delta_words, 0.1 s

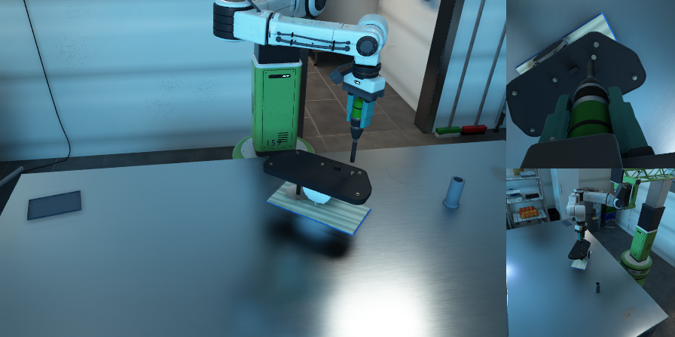R 275 543 1060, 0 100 0, 60 0 -80, 36. Base. Camera 844, 0 55 84, 100 0 0

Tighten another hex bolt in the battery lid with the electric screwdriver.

R right 5 down 4 near 3 tipaway 0 close 36 B500500500
